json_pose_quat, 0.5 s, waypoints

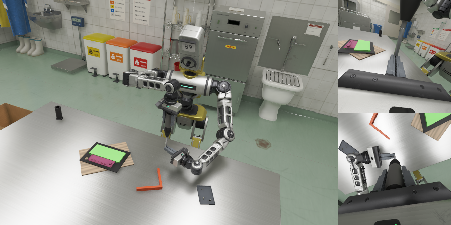R 437 -27 289, 0 0 -100, -28 -96 0, 38. L 438 -19 105, -43 -90 0, -90 43 0, 2. Base. Camera 1426 184 986, -83 -18 -53, -26 96 9
{"right": {"position": [0.437, -0.027, 0.289], "rotation": [0.002, 0.990, -0.139, 0.000], "gripper": 0.038}, "left": {"position": [0.438, -0.019, 0.105], "rotation": [0.597, 0.378, -0.598, 0.378], "gripper": 0.002}, "base": [0.000, 0.000, 0.000]}

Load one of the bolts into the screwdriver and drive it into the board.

{"right": {"position": [0.437, -0.027, 0.291], "rotation": [-0.001, 0.990, -0.140, -0.001], "gripper": 0.028}, "left": {"position": [0.438, -0.019, 0.104], "rotation": [0.596, 0.379, -0.598, 0.378], "gripper": 0.017}}
